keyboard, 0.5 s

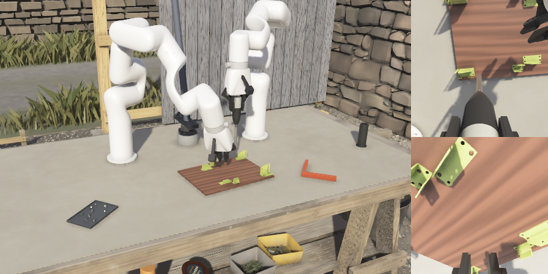R 72 673 1557, 21 90 37, -94 8 33, 16. L 129 512 1690, -1 100 -1, -90 -1 -43, 34. Camera 765, 0 36 93, 100 -1 0

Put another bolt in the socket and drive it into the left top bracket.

R> d13 f35 w16 k3 q12 j5 x1 L> d4 f21 w16 x14
